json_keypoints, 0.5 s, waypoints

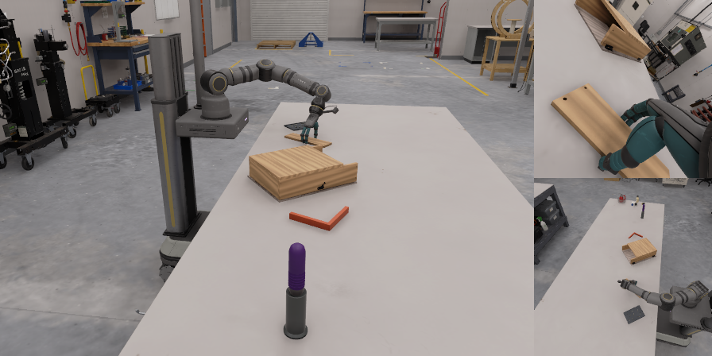R 512 -48 12, 0 0 -100, -52 -85 0, 61, tips 13 2 105, 18 75 106, 3 76 105. Base. Camera 651 -1865 607, -17 90 -40, 98 18 -1
{"arm": {"points": [511.8, -48.4, 132.3, 532.9, -13.6, 12.4, 490.8, -82.7, 12.2], "thumb": [13.0, 2.2, 104.9], "index": [17.7, 75.5, 105.6], "middle": [3.4, 76.0, 105.2]}, "base": [0.0, 0.0, 0.000]}

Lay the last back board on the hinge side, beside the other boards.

{"arm": {"points": [511.9, -48.7, 135.1, 528.2, -21.7, 15.3, 496.2, -74.2, 14.9], "thumb": [14.0, 25.4, 103.3], "index": [16.8, 58.7, 104.5], "middle": [3.3, 65.5, 104.2]}}
